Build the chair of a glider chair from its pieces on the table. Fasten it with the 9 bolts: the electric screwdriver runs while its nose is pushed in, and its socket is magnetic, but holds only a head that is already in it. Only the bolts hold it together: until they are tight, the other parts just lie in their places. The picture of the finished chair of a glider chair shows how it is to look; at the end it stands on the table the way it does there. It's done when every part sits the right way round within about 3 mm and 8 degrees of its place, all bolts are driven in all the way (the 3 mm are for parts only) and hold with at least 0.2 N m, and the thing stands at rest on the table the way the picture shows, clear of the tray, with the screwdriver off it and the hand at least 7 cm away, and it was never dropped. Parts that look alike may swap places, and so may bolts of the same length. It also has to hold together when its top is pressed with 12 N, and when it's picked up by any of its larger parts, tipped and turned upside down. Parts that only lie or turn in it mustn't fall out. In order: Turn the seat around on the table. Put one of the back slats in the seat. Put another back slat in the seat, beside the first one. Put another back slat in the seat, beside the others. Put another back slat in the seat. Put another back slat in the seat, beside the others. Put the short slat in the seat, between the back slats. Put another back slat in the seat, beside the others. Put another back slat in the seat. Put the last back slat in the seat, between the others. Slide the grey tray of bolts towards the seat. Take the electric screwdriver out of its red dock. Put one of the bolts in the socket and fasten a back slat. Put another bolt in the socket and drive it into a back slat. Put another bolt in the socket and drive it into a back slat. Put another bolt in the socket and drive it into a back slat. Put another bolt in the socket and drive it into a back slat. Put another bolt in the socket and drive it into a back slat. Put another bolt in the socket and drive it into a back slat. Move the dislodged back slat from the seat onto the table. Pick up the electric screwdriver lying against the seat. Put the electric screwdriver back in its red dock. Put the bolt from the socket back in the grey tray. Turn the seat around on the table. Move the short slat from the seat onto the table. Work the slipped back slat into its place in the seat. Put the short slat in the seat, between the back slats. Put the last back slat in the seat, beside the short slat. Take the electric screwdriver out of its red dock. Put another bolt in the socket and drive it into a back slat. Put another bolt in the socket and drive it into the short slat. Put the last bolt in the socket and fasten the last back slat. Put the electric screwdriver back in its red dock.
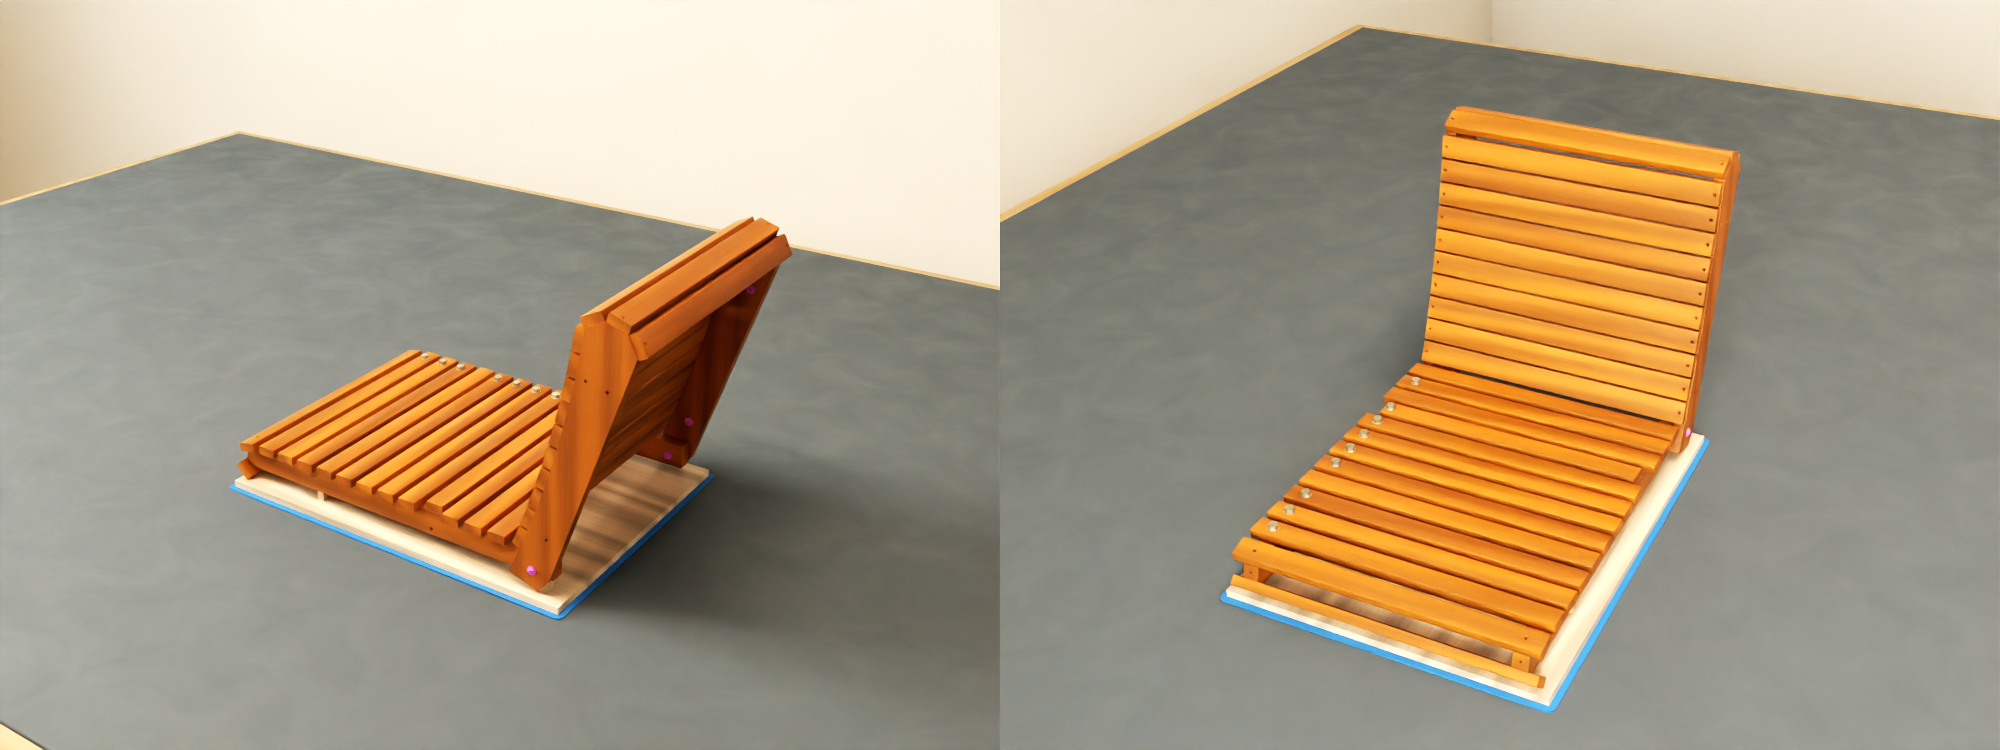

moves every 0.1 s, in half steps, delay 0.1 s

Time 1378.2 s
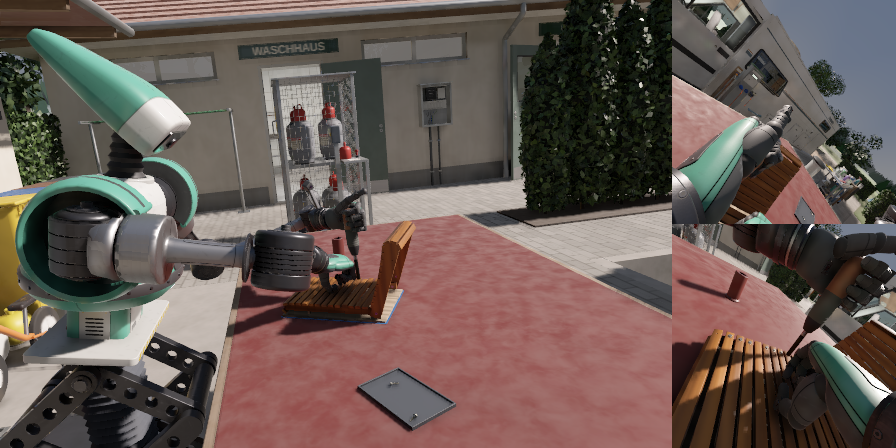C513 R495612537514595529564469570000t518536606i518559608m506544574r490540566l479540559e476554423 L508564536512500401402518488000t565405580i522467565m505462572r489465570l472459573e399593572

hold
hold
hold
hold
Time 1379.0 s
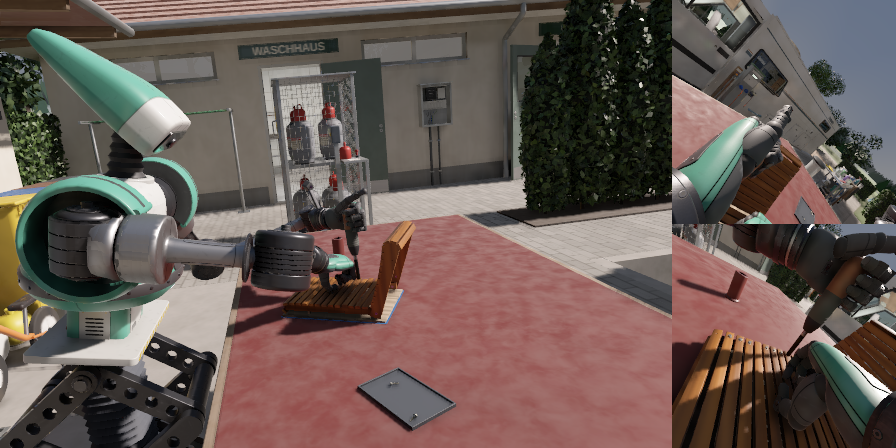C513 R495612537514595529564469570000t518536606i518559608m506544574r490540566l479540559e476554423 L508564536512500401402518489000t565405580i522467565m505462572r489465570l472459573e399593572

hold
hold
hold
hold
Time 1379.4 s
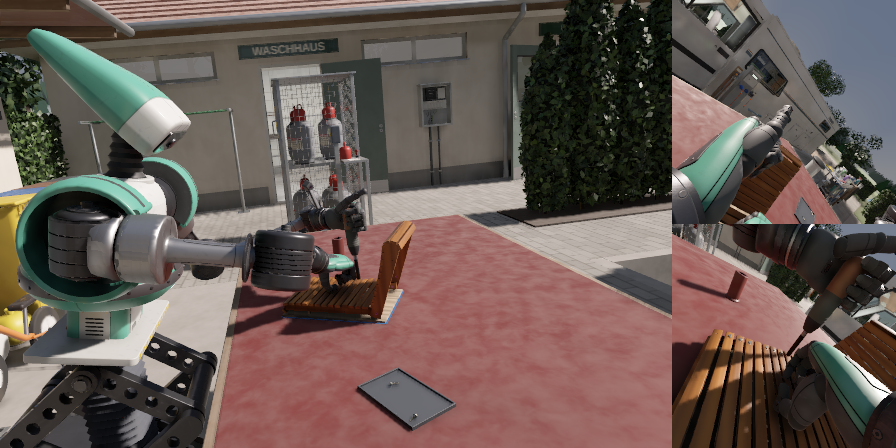C513 R495612537514595529564469570000t518536606i518559608m506544574r490540566l479540559e476554423 L508564536512500401402518488000t565405580i522467565m505462572r489465570l472459573e399593572

R500494500
R502478501503502502500
R506466502509510508500
R513468502518520516500
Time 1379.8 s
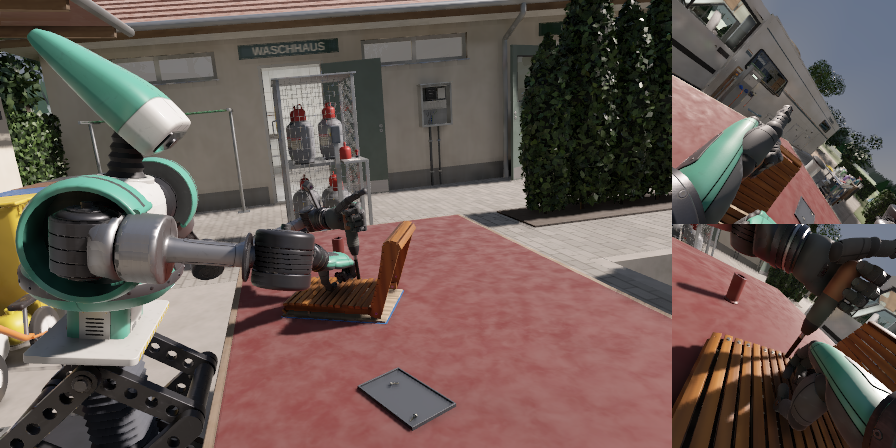C513 R495609537513594530565469569001t518535606i518559608m506544574r490540566l479540559e477553422 L509564536512500401402518489000t565405580i522467565m505462572r489465570l472460573e399593572

R519480500527528525500t500495501i499505500
R524490504535534530500t500492501i499508500e489546481
R526494505540538533500
R527496506542540535500t500496500
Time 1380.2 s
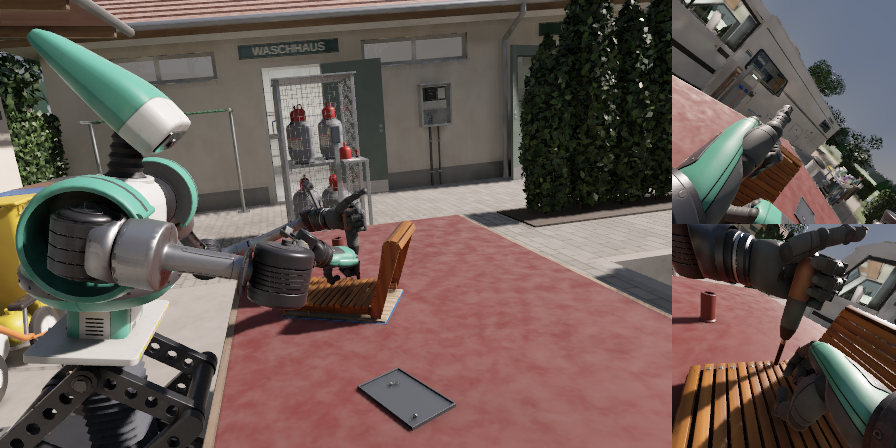C513 R499605539504589546583471548009t518530607i518564608m506544574r490540566l479540559e476559419 L509564536512500401402518488000t565405580i522467565m505462572r489465570l472460573e399593572

R526496505540538533500
R524496504539536532500
R522496503535534530500e477546502
R518498505530532527500
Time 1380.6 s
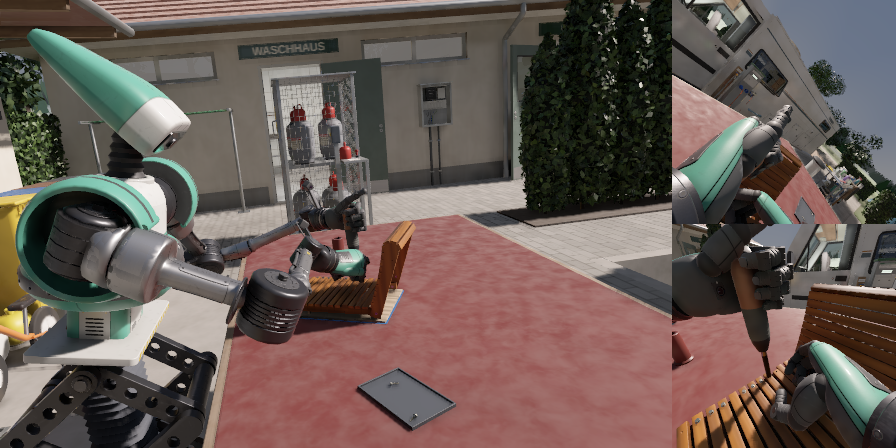C513 R504604540500573568597483518013t518528607i517566608m506544574r490540566l479540559e471570418 L508564536512500401402518488000t565405580i522467565m505462572r489465570l472459573e399593572

R514496507526526522500
R512498510523522520500
R510498514519518515500
R506498520511512509500
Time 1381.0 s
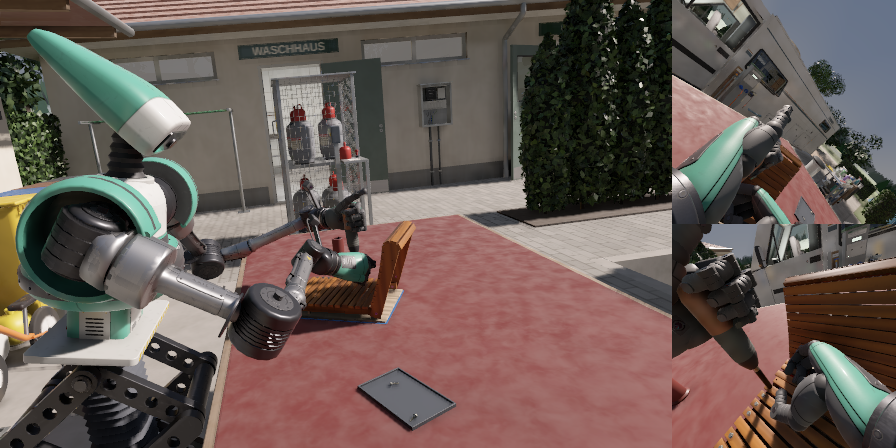C513 R507603542503560580600497499013t518528607i517566608m506544574r490540566l479540559e467578420 L508564536512500401402518489000t565405580i522467565m505462572r489465570l472459573e399593572

R501500520505506503500
R501498513
hold
hold
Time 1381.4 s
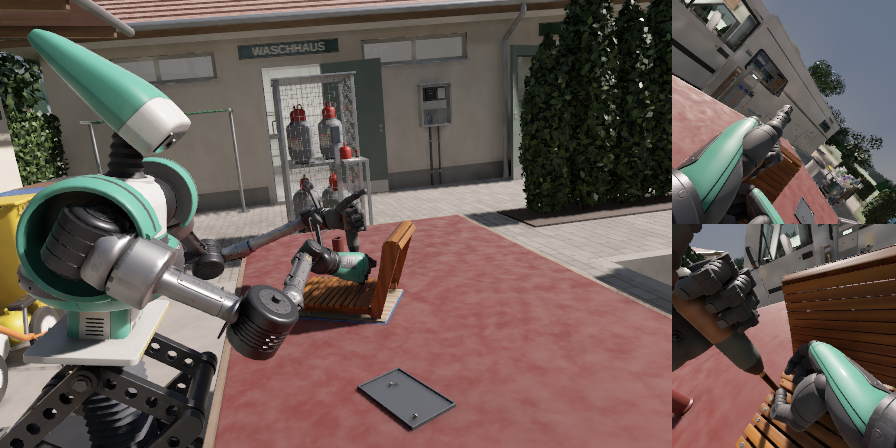C513 R507602545504557582600500495013t518528607i517566608m506544574r490540566l479540559e465580423 L508564536512500401402518489000t565405580i522467565m505462572r489465570l472459573e399593572

hold
hold
hold
hold
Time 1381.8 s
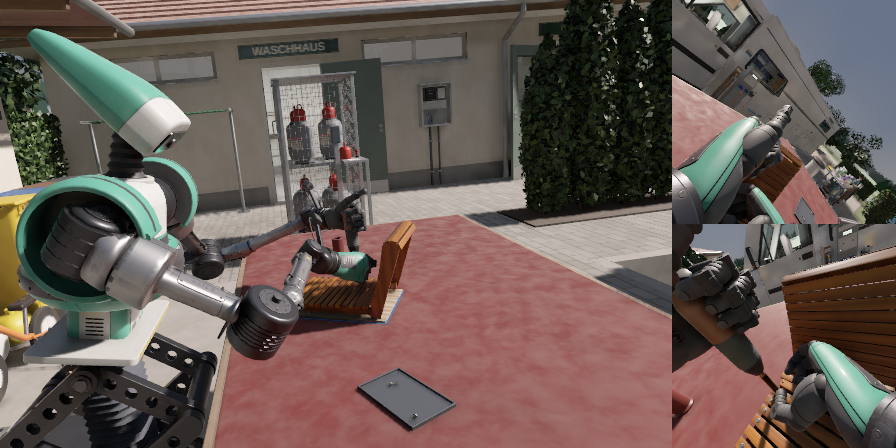C513 R507602545504557582600500495013t518528607i517566608m506544574r490540566l479540559e465580424 L508564536512500401402518488000t565405580i522467565m505462572r489465570l472459573e399593572

hold
hold
hold
hold
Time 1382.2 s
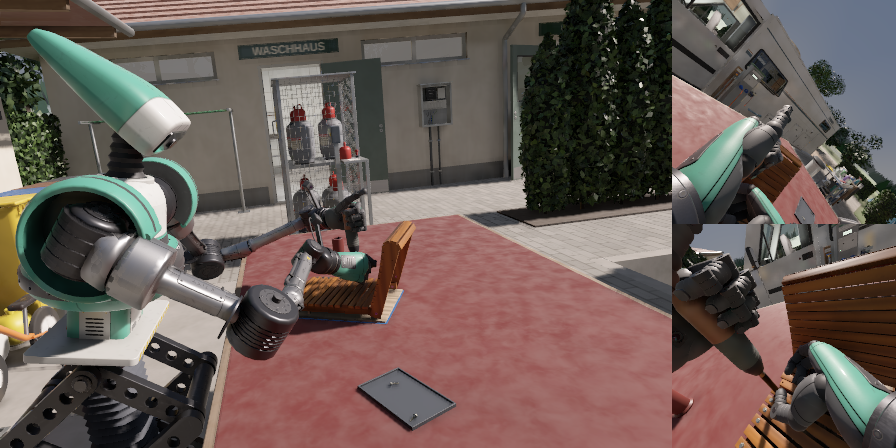C513 R507602545504557582600500495013t518528607i517566608m506544574r490540566l479540559e465580423 L508564536512500401402518488000t565405580i522467565m505462572r489465570l472459573e399593572

hold
hold
hold
hold
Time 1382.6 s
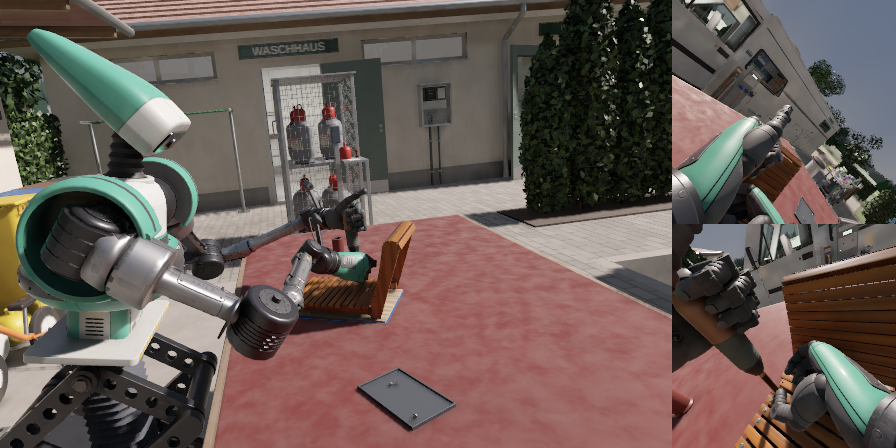C513 R507602545504557582600500495013t518528607i517566608m506544574r490540566l479540559e465580423 L508564536512500401402518488000t565405580i522467565m505462572r489465570l472460573e399593572

hold
hold
hold
hold
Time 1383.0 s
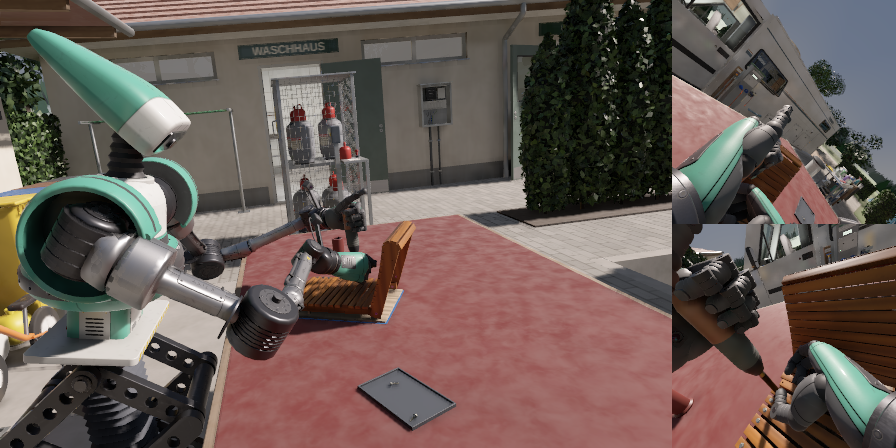C513 R507602545504557582600500495013t518528607i517566608m506544574r490540566l479540559e465580423 L508564536512500401402518488000t565405580i522467565m505462572r489465570l472459573e399593572

hold
hold
hold
hold
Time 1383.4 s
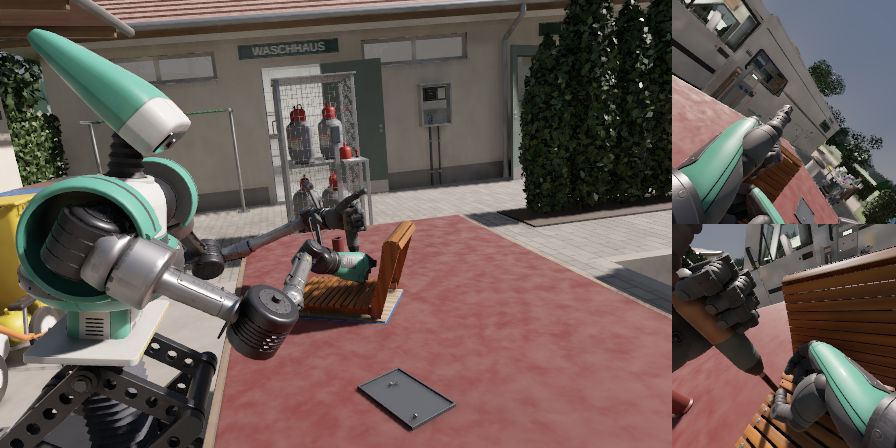C513 R507602545504557582600500495013t518528607i517566608m506544574r490540566l479540559e465580423 L508564536512500401402518488000t565405580i522467565m505462572r489465570l472459573e399593572

hold
hold
hold
hold
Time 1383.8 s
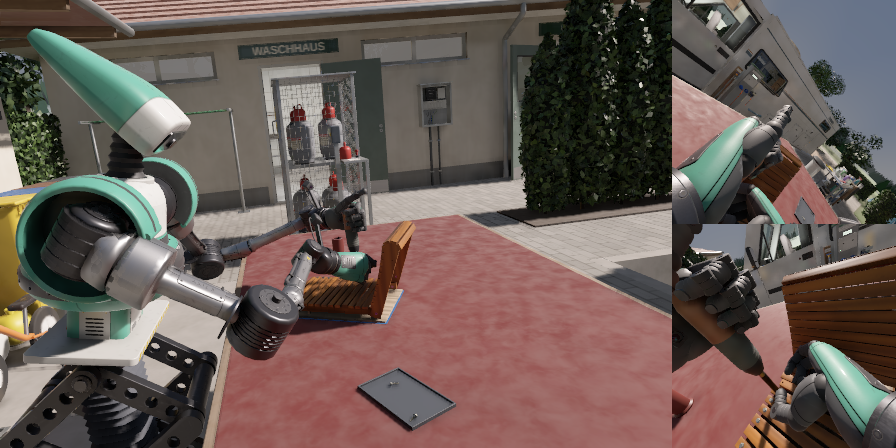C513 R507602545504557582600500495013t518528607i517566608m506544574r490540566l479540559e465580423 L508564536512500401402518488000t565405580i522467565m505462572r489465570l472459573e399593572

hold
hold
hold
hold
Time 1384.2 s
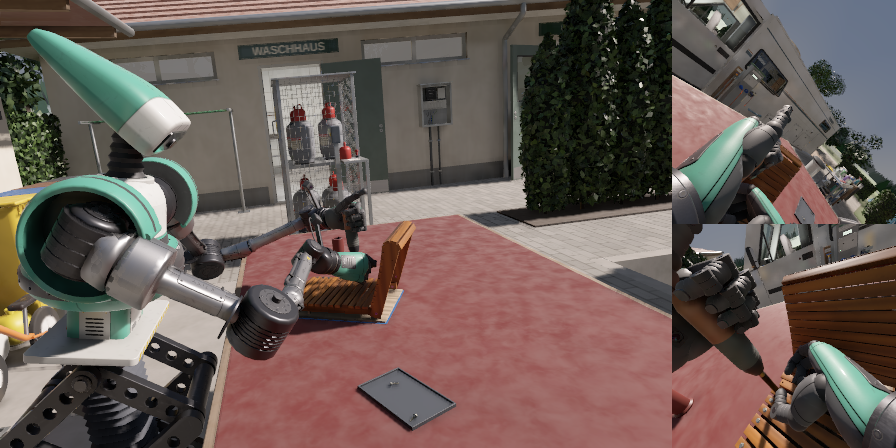C513 R507602545504557582600500495013t518528607i517566608m506544574r490540566l479540559e465580423 L509564536512500401402518488000t565405580i522467565m505462572r489465570l472459573e399593572

hold
hold
hold
hold
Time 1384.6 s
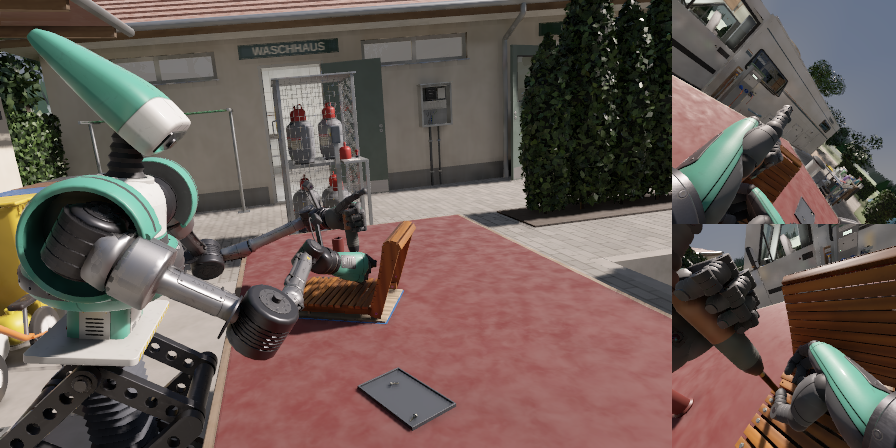C513 R507602545504557582600500495013t518528607i517566608m506544574r490540566l479540559e465580423 L508564536512500401402518488000t565405580i522467565m505462572r489465570l472459573e399593572

hold
hold
hold
hold
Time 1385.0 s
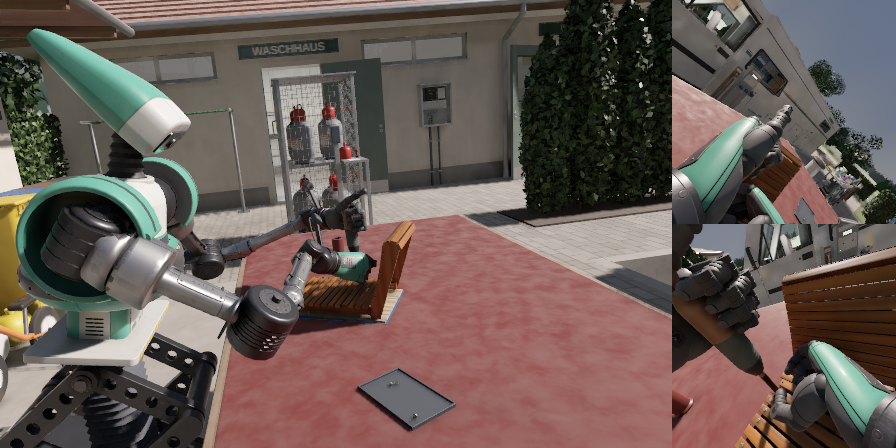C513 R507602545504557582600500495013t518528607i517566608m506544574r490540566l479540559e465580423 L508564536512500401402518488000t565405580i522467565m505462572r489465570l472459573e399593572

hold
hold
hold
hold
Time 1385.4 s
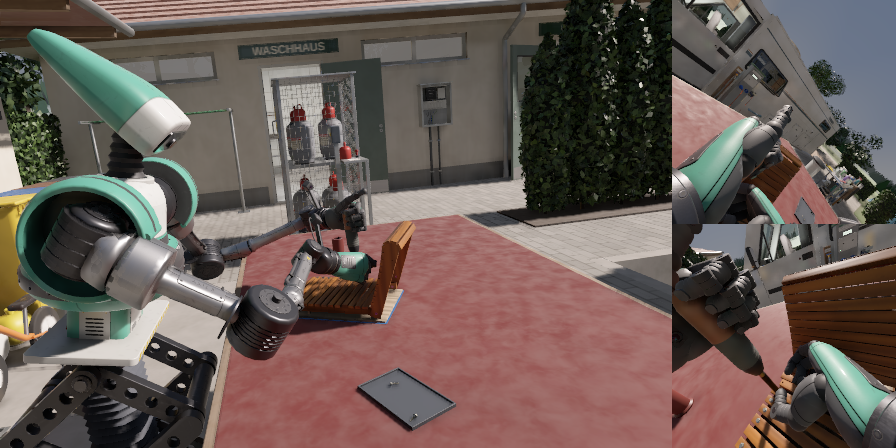C513 R507602545504557582600500495013t518528607i517566608m506544574r490540566l479540559e465580423 L508564536512500401402518488000t565405580i522467565m505462572r489465570l472459573e399593572

hold
hold
hold
hold
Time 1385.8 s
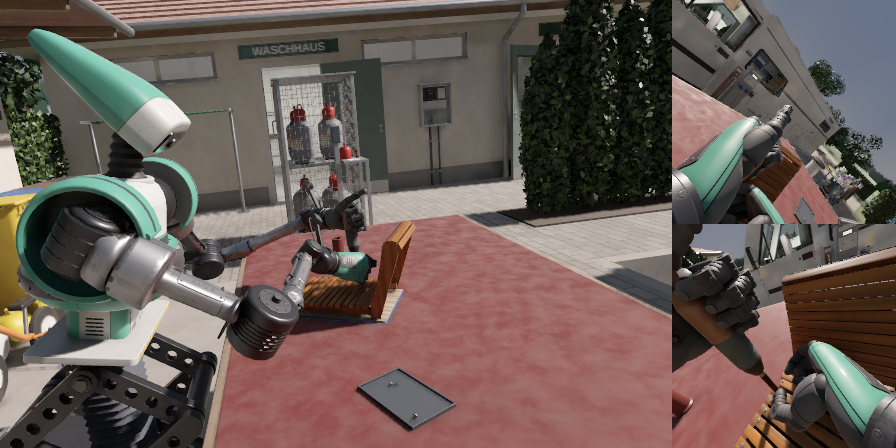C513 R507602545504557582600500495013t518528607i517566608m506544574r490540566l479540559e465580423 L508564536512500401402518488000t565405580i522467565m505462572r489465571l472460573e399593572

hold
hold
hold
hold
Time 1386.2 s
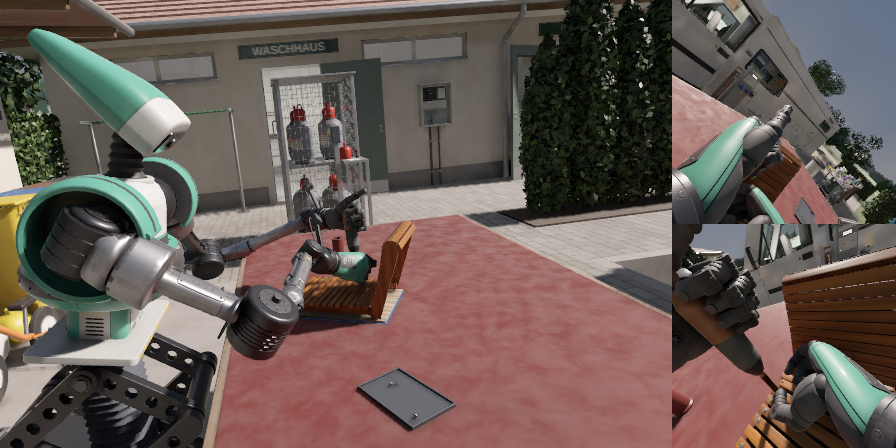C513 R507602545504557582600500495013t518528607i517566608m506544574r490540566l479540559e465580423 L508564536512500401402518488000t565405580i522467565m505462572r489465571l472459573e399593572

hold
hold
hold
hold
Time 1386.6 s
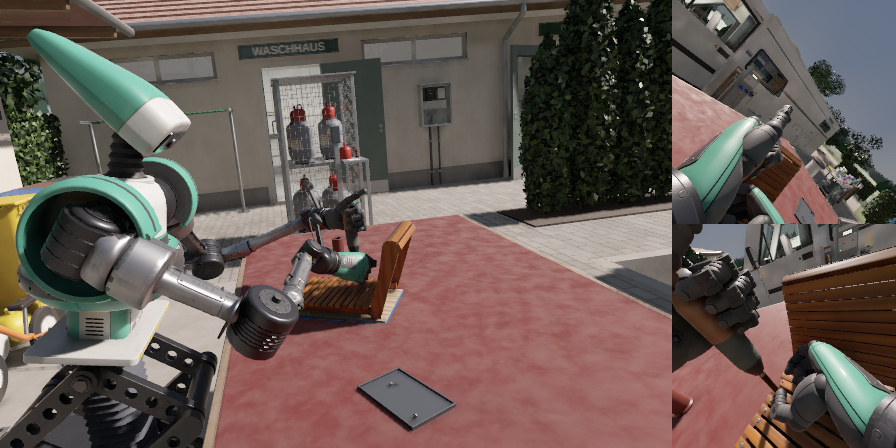C513 R507602545504557582600500495013t518528607i517566608m506544574r490540566l479540559e465580423 L508564536512500401402518488000t565405580i522467565m505462572r489465571l472459573e399593572

hold
hold
hold
hold
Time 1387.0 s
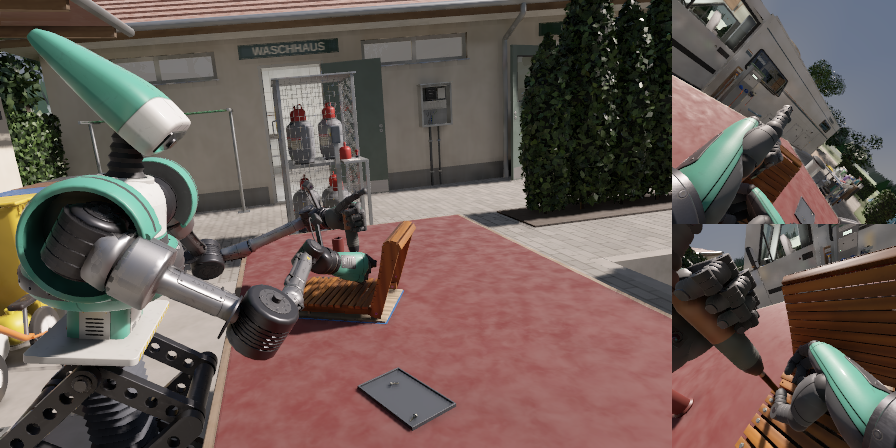C513 R507602545504557582600500495013t518528607i517566608m506544574r490540566l479540559e465580423 L509564536512500401402518488000t565405580i522467565m505462572r489465571l472459573e399593572

hold
hold
hold
hold
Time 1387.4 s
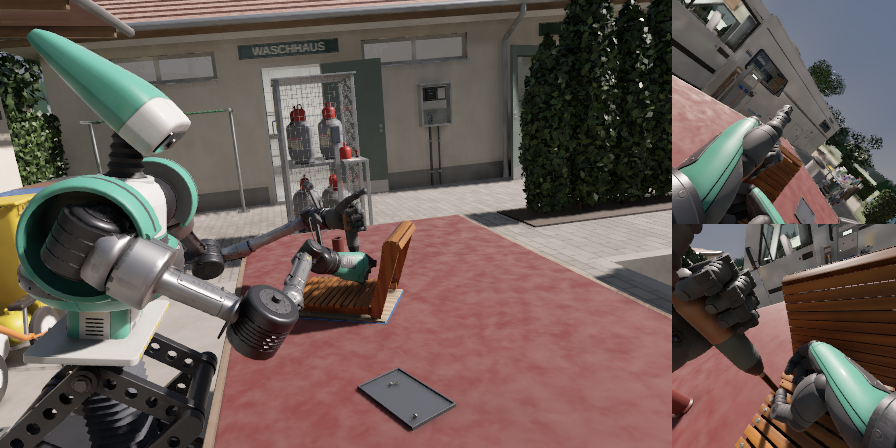C513 R507602545504557582600500495013t518528607i517566608m506544574r490540566l479540559e465580423 L508564536512500401402518488000t565405580i522467565m505462572r489465571l472459573e399593572

hold
R501500506
R502500518e503490517
R504500527
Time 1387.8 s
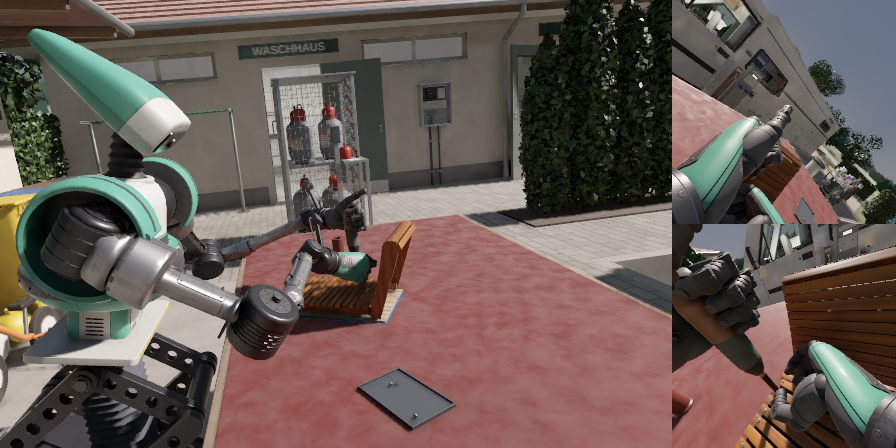C513 R508603546504557582600500495013t518528607i517566608m506544574r490540566l479540559e465580424 L508564536512500401402518488000t565405580i522467565m505462572r489465571l472460573e399593572

R503500528
R500502526
R501500520
R502500516
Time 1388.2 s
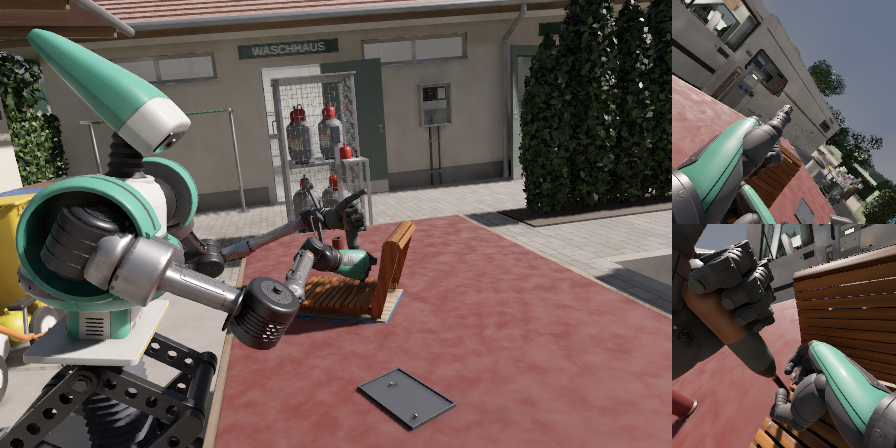C513 R508603551504557582600500495013t518528607i517566608m506544574r490540566l479540559e465578429 L509564536512500401402518488000t565405580i522467565m505462572r489465571l472459573e399593572

R502498511
R500498507
hold
R500500500
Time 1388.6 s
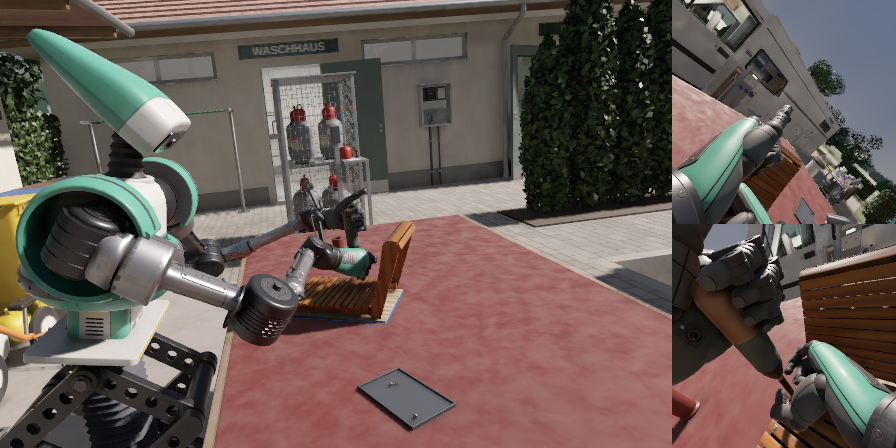C513 R508602553504557582600500495013t518528607i517566608m506544574r490540566l479540559e464578432 L508564536512500401402518488000t565405580i522467565m505462572r489465571l472459573e399593572

Rt500505500i501495500
hold
Ri501495500
Rt500502500i500495500
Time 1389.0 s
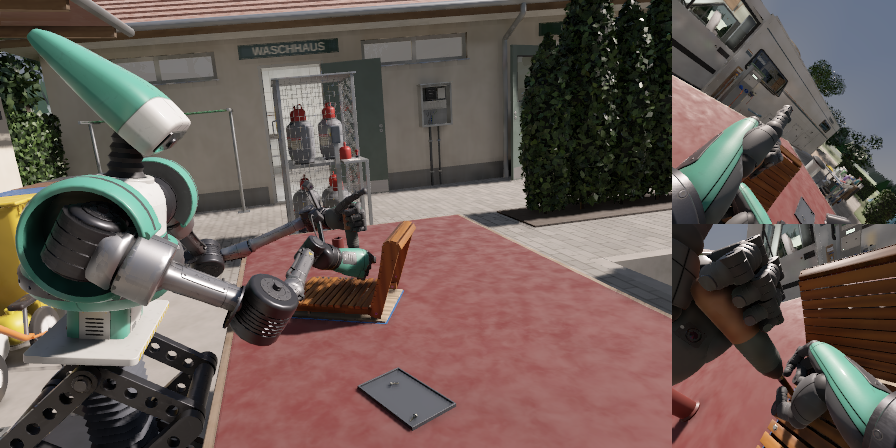C513 R508602553504557582600500495006t518532607i518562608m506544574r490540566l479540559e464578432 L508564536512500401402518488000t565405580i522467565m505462572r489465571l472459573e399593572

Ri500495500
Rt500501500i500495500
Rt500503500i501495500
Rt500504500
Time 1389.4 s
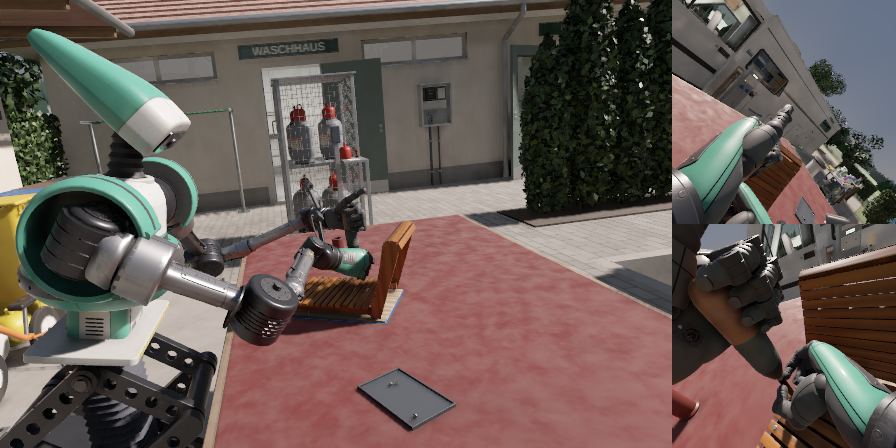C513 R508602553505557582600500495002t518533607i518557608m506544574r490540566l479539559e464578432 L508564537512501401402517488000t567406580i522467564m505462571r489465571l472460573e399593572

Ri500500499 Lt495497500m500500495
Rt500503500 Lt493496500
Rt500499500i500498499 Lt492496500
Rt501501499i501495499m500500499r500501499 L500502500496500499500t492496500
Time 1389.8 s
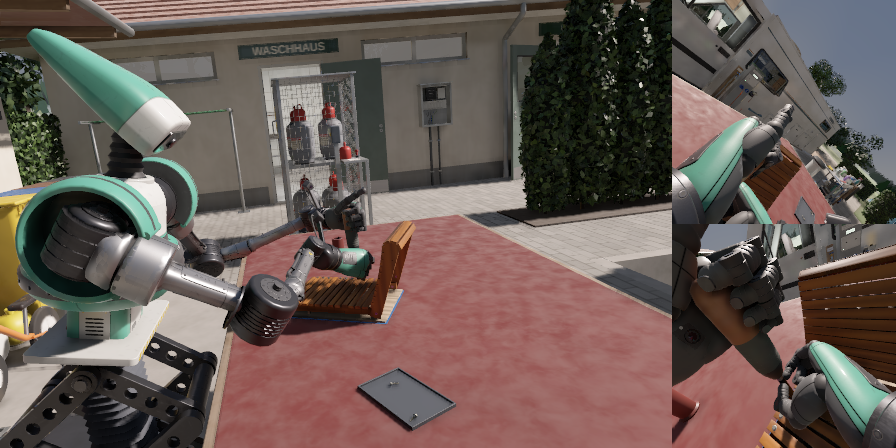C513 R508602553504557582600500495000t517536607i518557608m506544574r490540566l479539559e464578432 L508564536512501401402517488000t567406579i522467565m505463571r489465571l472460573e399593572

Rt501503497i501493497m500500497r500500497l500500498 Lt492496499
Rt501506497i501492496
Rm500500497r500500497l500500497
Rm500500497r500500497 L499500497
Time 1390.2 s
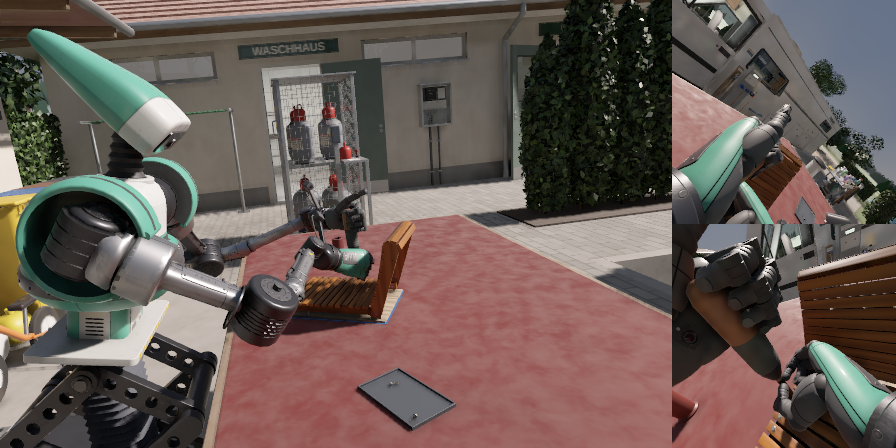C513 R509603553505557582600500494000t517535605i519555607m506544572r490540564l479540558e465578432 L509564536512500401402517488000t564404578i522467565m505463571r489465571l472459573e399593572

Rm500500497r500500497l501500498 Lt495498500
Ri501495498m500500497r500500497l501501498
Rm500500497r500500497l500501498
Ri501494498m500500497l500500498 Lt496498500
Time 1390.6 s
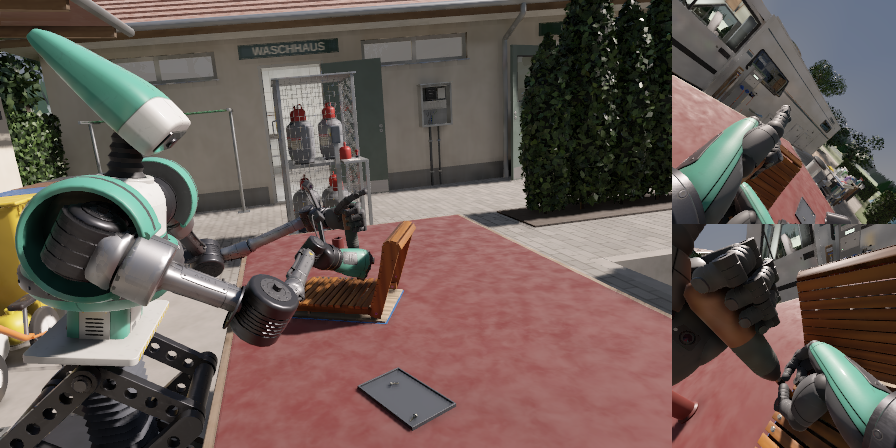C513 R509602553505557582600500494000t517535605i519554607m506544568r491540560l479540555e465578431 L508564537512500401402517488000t563404578i523467566m505463572r489465572l472459574e399593572

Rm500500497r499501498l500500498
Rt501506498m500500497r499501498l500500498 Lt496498500
Rm500500497 Lt495498500
Rr500501499l500501499 Lt496498500r500500497
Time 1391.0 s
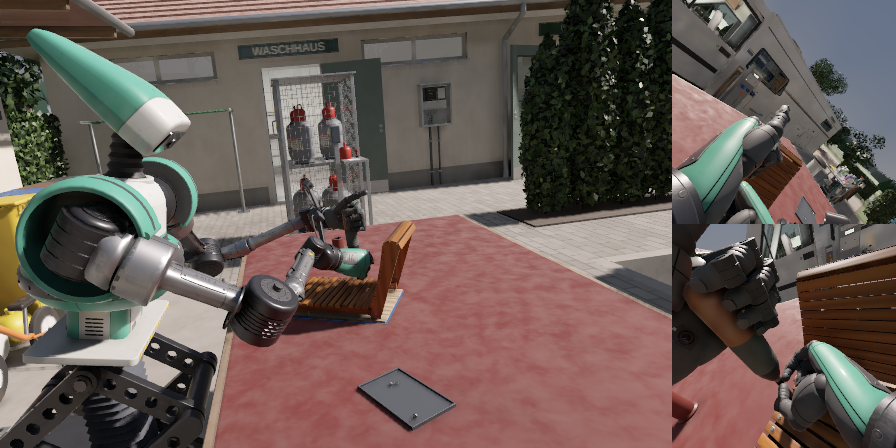C513 R509602552505557582600500494000t517536606i519554607m507545565r490541557l479540552e465578431 L508564536512502401402516488000t562403578i523466564m505463571r489465571l472460573e399593573

R501500503l500501499 L500500500498500499500t495498500m500500494
Rr500501499 L500500500t496498500
Rm500501499r500501499l500501499 Lt496498500
R498500503r500501499 Lt496498500
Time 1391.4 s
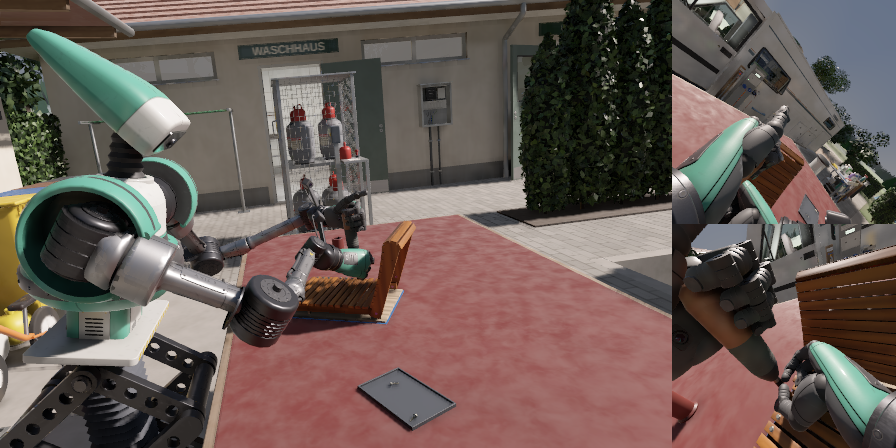C513 R509602552505557582600500495000t516535606i519552607m507545563r490542556l478541551e465578431 L508564537513505401402515488000t560403578i523467565m505463572r489466573l472459575e398591574

Rr500501499 Lt495498500
Rt502507497
Rt502504499 Lt496498499
Rt501500501i500498500m500499501r500500501l501499501 Li499499498
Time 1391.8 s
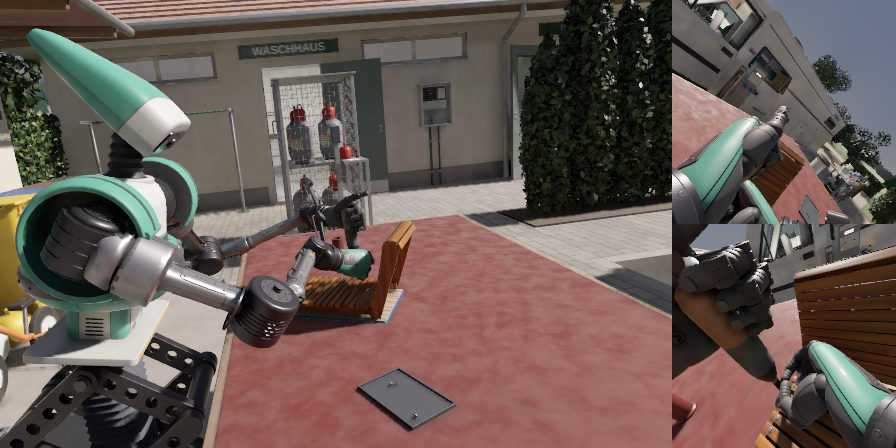C513 R509603552505557582600500494000t517540603i520551606m507546563r490543556l478542551e465578430 L508564537513504401402516488000t558402578i523466564m505463571r489466572l472459574e398591574

Rt501500501m500499502r500500502
Rt501501501i501497500
Rt501502500i501496498
Rt501503500i501495498m500500499r499500499
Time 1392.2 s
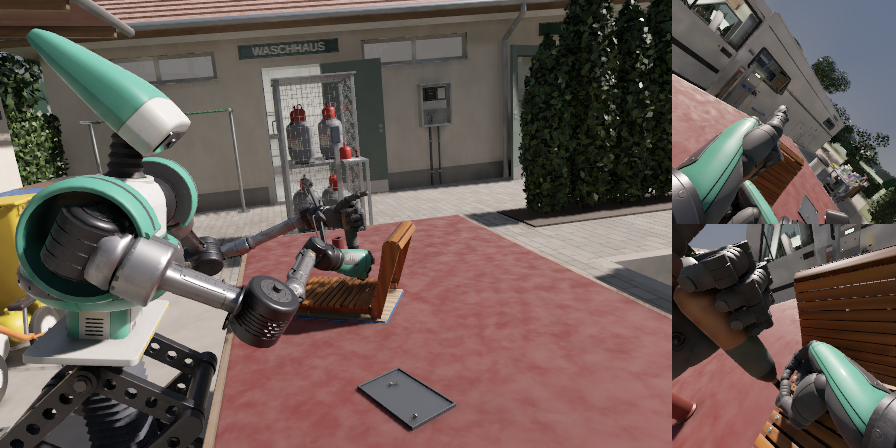C513 R509602552505557582600500494000t517541604i520551607m507545565r490543557l479541552e465578430 L508564537513504401402516488000t558401578i523466564m505463571r489465572l472459574e398592574

hold
Rl500501499 Li499499497
Rm500500499
Rt501502500 Lt497499500
